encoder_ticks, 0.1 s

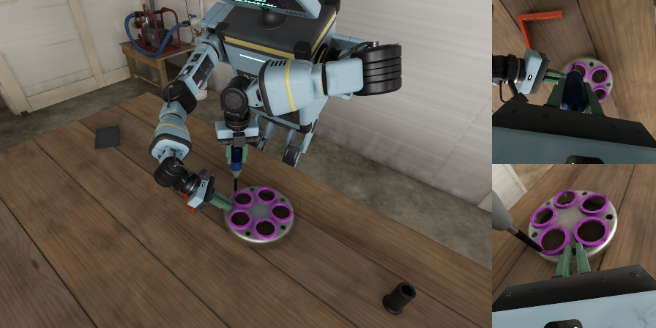R joints 93 -4 -80 39 -58 72 -92, 526 128 49, -39 72 -58, 88 48 0, 10. L joints 143 28 -117 108 -71 70 -63, 463 114 193, 0 0 -100, -71 71 0, 33. Torso joints 402. Base. Camera 962 459 713, -63 -39 -67, -56 83 4
3108,2008,1140,2487,1394,2869,1002,10,3673,2366,719,3279,1235,2848,1326,33,402,0,0,2048

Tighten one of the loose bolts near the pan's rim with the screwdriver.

3105,2005,1135,2481,1388,2868,1001,10,3670,2367,718,3278,1233,2847,1324,0,401,0,0,2048
